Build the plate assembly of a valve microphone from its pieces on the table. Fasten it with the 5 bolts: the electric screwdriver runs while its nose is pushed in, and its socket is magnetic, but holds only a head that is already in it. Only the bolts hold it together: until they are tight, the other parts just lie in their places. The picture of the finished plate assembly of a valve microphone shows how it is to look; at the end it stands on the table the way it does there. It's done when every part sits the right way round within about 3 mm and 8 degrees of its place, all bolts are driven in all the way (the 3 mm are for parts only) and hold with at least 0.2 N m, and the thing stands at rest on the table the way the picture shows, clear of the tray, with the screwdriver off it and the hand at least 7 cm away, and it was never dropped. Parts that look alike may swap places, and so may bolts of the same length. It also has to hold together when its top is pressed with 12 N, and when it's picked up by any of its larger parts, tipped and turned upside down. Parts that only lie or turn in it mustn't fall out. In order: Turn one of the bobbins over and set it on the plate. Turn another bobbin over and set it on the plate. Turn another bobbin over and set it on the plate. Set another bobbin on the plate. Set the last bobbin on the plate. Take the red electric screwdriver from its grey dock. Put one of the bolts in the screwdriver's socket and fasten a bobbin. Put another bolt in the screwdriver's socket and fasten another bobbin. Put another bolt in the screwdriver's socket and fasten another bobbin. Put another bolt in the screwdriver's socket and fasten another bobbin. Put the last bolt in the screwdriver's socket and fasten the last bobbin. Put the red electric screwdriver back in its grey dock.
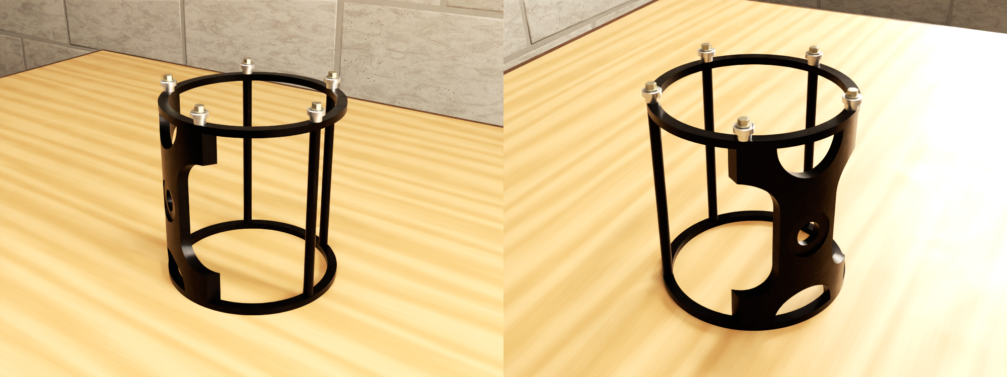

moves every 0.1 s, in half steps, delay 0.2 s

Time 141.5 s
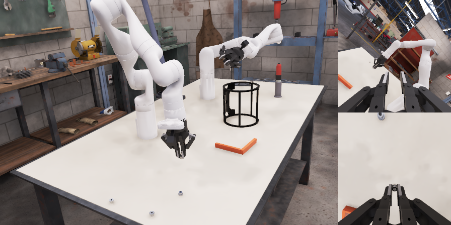C519 R506620498509598517408501538010e449488519 L560555586445500416441429538025e654544711

R544442569548566503500
R544440569550564506500
R544438572552560509500
R544438572555558512500
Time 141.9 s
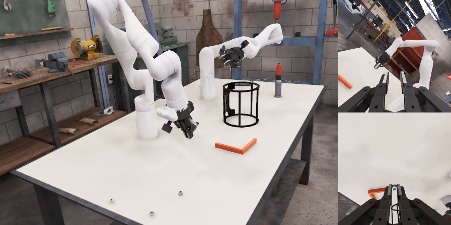C519 R515608513523589540437483575010e448486521 L560555586445500416441429538025e654544711

R545438571557556515500
R543440570558552517500
R541438571559546522500
R540438569561544525500
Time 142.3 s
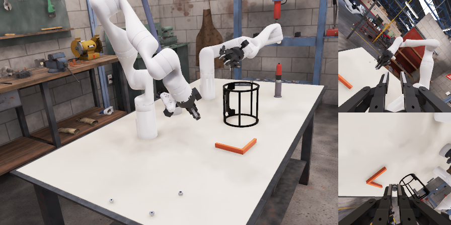C519 R524595528536572559475446581010e450485523 L560555586445501416441429538025e654544711

R540438569562540527500e524498498
R541438567562536527500
R541438567561530529500
R539440563562526531500
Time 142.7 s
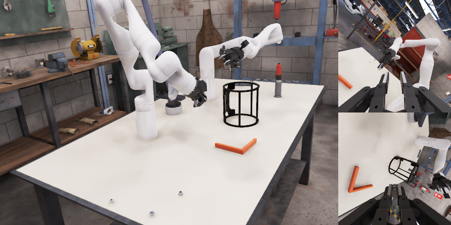C519 R532582544545551574510415552010e455485523 L560555586445501416441429538025e654544711

R538442561562522531500
R537444560562520531500
R538444559562516531500
R538446561560512532500
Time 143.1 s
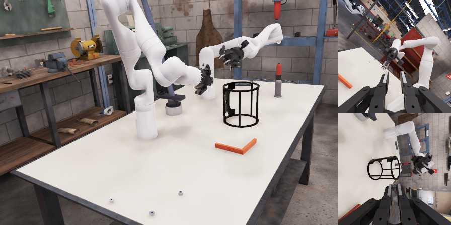C519 R540569558551527582538408507010e460486521 L560555586445501416441429538025e654544711

R537452560554508529500
R530464552540506521500
R524476542526502513500
R514488529513502506500
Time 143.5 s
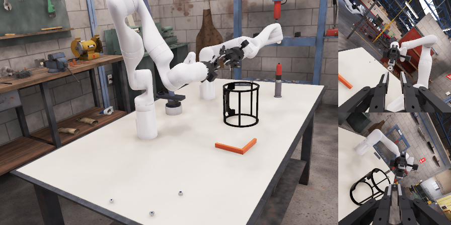C519 R548557571554504584556424468010e466487518 L560555586445501416441429538025e654544711

R509498516
R503502505
R501500502
R500500500500500500500
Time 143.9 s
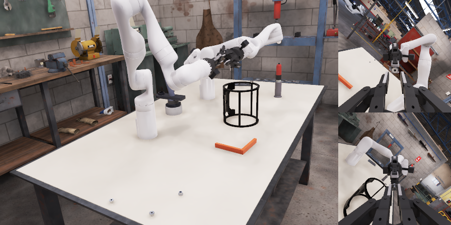C519 R551555576555499584559429461010e468488518 L560555586445501416441429538025e654544711

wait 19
L499500498
L496500493
L491500489500500500503
L488500486
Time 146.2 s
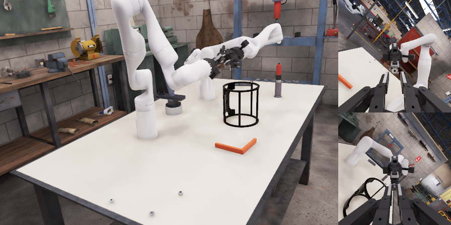C519 R551555577555499584559429461010e468488518 L559555586445501416441429538025e654544710

L488500484
L489500485499500498495
L494500490
L497500495500500500500
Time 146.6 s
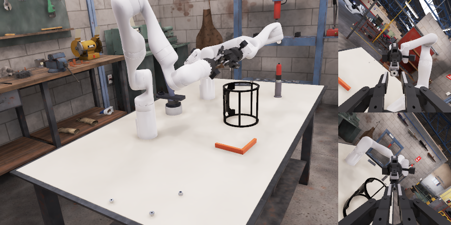C519 R551555577555499584559429461010e468488518 L557555582445501416441429538028e653542705

L501500497501500502506
hold
hold
hold
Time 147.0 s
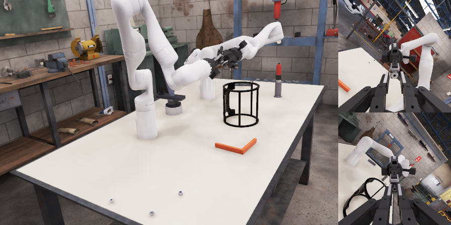C519 R551555576555499584559429461010e468488518 L556555581445501416441429538023e653542704

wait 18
L500500500500500500485
hold
hold
hold
hold
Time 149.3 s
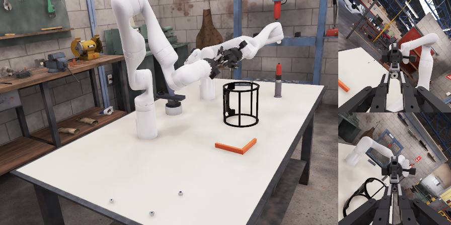C519 R551555577555499584559429461010e468488518 L556555581445500416441429538015e653542705

hold
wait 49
R500500500500500500514
R500500500500500500512
hold
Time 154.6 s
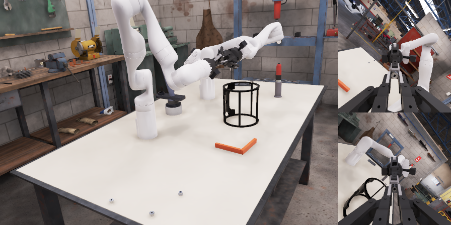C519 R551555576555499584559429461011e468488518 L556555581445501416441429538015e653542705

hold
hold
R498500497 L504500502
R495500491 L507500508
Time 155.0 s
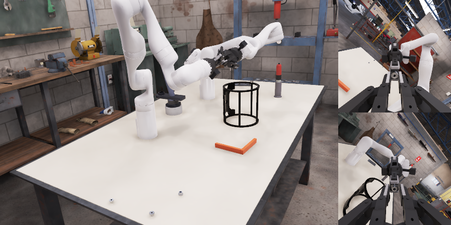C519 R551555577555499584559429461022e468488518 L556555581445501416441429538015e653542704

R487502477497500499500 L512504516500500493500
R478506462494498497500 L514508529503502485500
R469516446482498489500 L519512540505502469500
R466528437469496483500 L519518545511504455500
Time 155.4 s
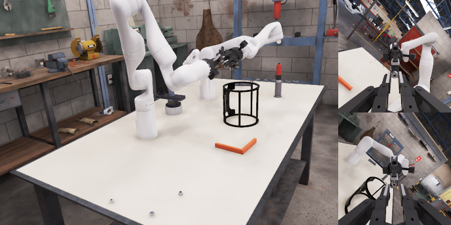C519 R548556572555501584558428463022e466488518 L559556585445504416438432538015e653540710

R467538431459494477500 L518524543515508445500
R472542431453492474500 L519524540514512444500
R474544432449490472504 L519524540514514444500e453420539
R473544433447486473500 L517524541515516445500e447416528
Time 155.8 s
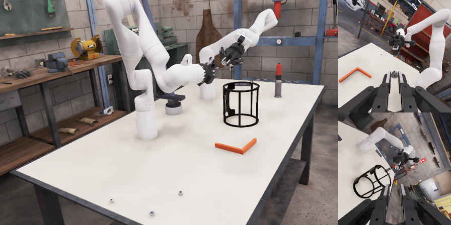C519 R541564557553516583546412487022e460488518 L563560594447531421418456537015e645519723

R471544429447484473500 L516524544516520444500e438414520
R470546427446480474500 L516522544516524444500e434416510
R469550426443478473500 L514522545519528445500e435426499
R469550426446474474500 L514522545520532447500e436432486
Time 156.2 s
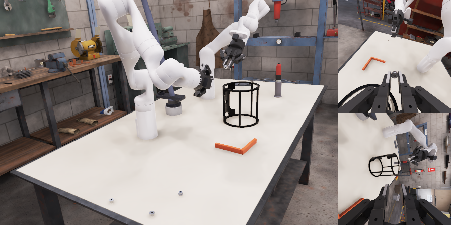C519 R535573541549537579526407527026e456488518 L566565604456559432412487546015e633501728

R468548424447472475500 L514524545523534448500
R468548428449468479500e483508491 L516524544525536451500
R468548428450466481500 L518524543525538455500
R469548426451464480500 L519524545527540459500
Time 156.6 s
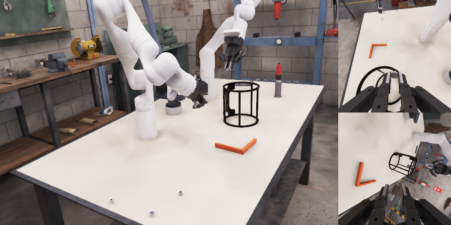C519 R528584525543558569500423564026e452489517 L570570613469582453426510566015e621490724

R469546423451462482500 L518524547530542460500
R470548420450458485500 L515522547531544461500
R468548417451454487500 L517526546534544462500
R464550417454450488500 L517528541532542468500
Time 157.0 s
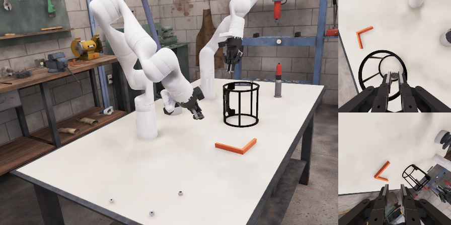C519 R522594507534575556469453583026e450491515 L573575623484596478453512587015e617487713

R466550418455448489500 L514530531525534476500
R467552420455448494500 L509530520517522486500
R467552420456446495500 L504532511509510492500
R467548420458444499500 L500528504505504497500
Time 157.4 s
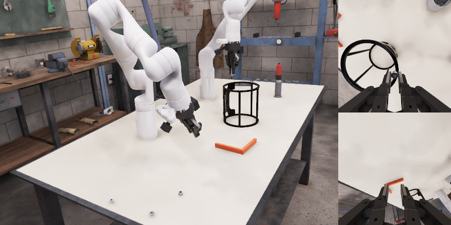C519 R515605489523589539435484575026e450495511 L576581630499600498477502597015e614487701

R466546418460442502500 L498522501
R467546420464442505500 L497514499
R467548420466442508500
R472548424467444510500
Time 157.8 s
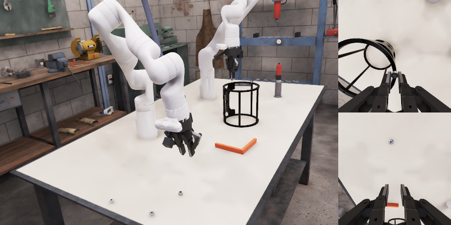C519 R508615472510598519410501543026e450498508 L576586631501600500479500598015e614488697

R477550440474454511500
R482548457482466508500
R491544477489480504500
R498536492492492502500
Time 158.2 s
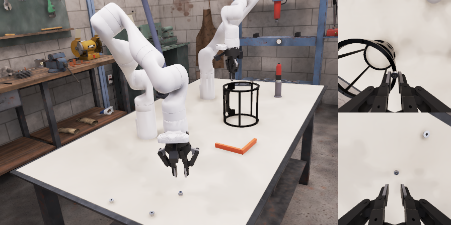C519 R503625458500600502400500509026e453503503 L576586631501600500479500598015e614488697

R500528500497498502500
R501516502
R498506501
hold
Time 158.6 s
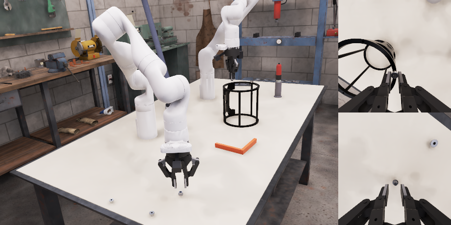C519 R503631457499600499400499505026e454505501 L576586631501600500479500598015e614488697

hold
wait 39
L501502502
L501506502
L502508499
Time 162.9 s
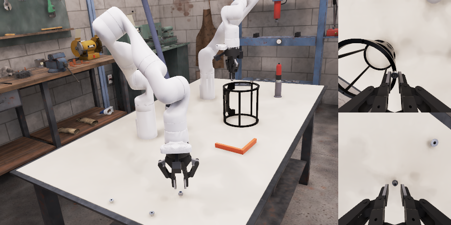C519 R503631457499600499400499505027e454505501 L576586631501600500479500598015e614488697

L502508499
L500506500
L500506500
L500508500
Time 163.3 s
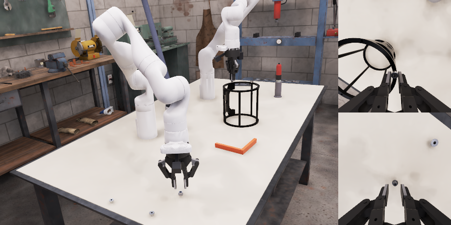C519 R503631457499600499400499505027e454505501 L576588631501600500479500598015e615488697

L501508502
L501508502
hold
hold
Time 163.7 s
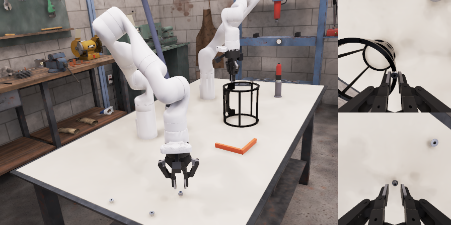C519 R503631457499600499400499505027e454505501 L576589631501600500479500598015e615489697

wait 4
Le459468510
hold
hold
hold
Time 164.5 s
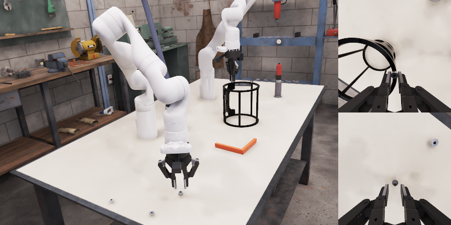C519 R503631457499600499400499505026e454505501 L576589631500600500479500598015e610484698

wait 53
L501508502500500500515
L501508502500500500510
hold
hold
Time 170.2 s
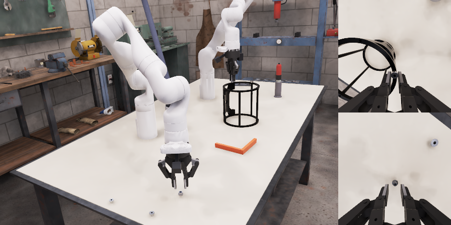C519 R503631457499600499400499505026e454505501 L577589631501600500479500598021e610485698

hold
hold
R500500500500500500503 L500498500
R500506500500500500503 L500492500
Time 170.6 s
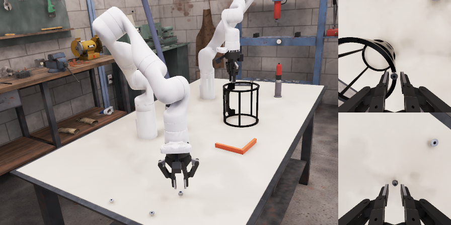C519 R503631457499600499400499505026e454505501 L577590631501600500479500598025e610485698

R499512503500500500497 L499484498
R498520504 L500470496497496502500
R499522503 L498460492492492507500
R501520502 L495456484485486513500
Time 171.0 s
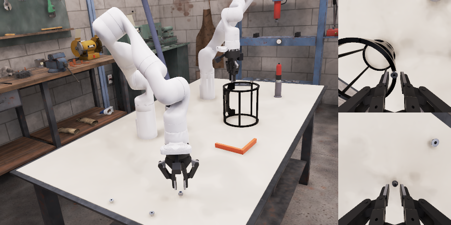C519 R502633458499600499400499505023e454506501 L576587631500600500479500598025e609483700

R502514499 L491460473477478520500
R501506497 L486466464471470526500
L483470459468464532500
R498500501 L484472456466464538500
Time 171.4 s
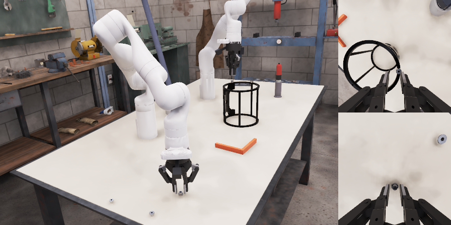C519 R502636458499600499400499505023e455507499 L575578626490598486466510593025e609481712

R498500501500500500477 L486474455466464541500
L487474457467466542500
L486472460469468546500
L486472460471470549500
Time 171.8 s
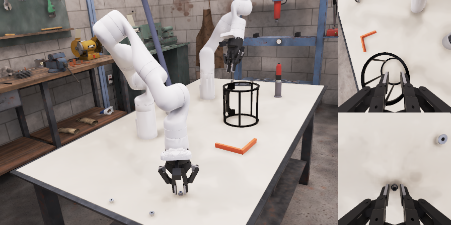C519 R502637458499600499400499505023e455507499 L572572617473587458438518577025e615485726

L485472458472474551500
L484470456473476553500
L486470455474478554500
L485472458476482555500
